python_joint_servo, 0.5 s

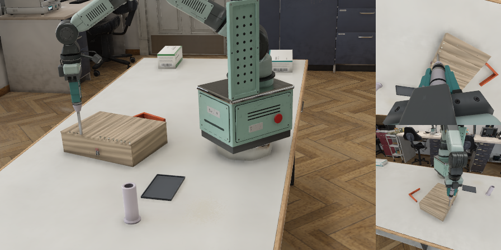R joints -53 50 13 73 -12 58 3, 297 488 224, 0 0 -100, 91 -42 1, 32. Camera -1368 1002 772, 81 -46 -37, -51 -86 -5
arm.servo_j([-0.925, 0.875, 0.226, 1.270, -0.204, 1.016, 0.044])
arm.gripper.move(0.032)

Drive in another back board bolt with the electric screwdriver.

arm.servo_j([-0.926, 0.883, 0.224, 1.275, -0.205, 1.006, 0.046])
arm.gripper.move(0.000)
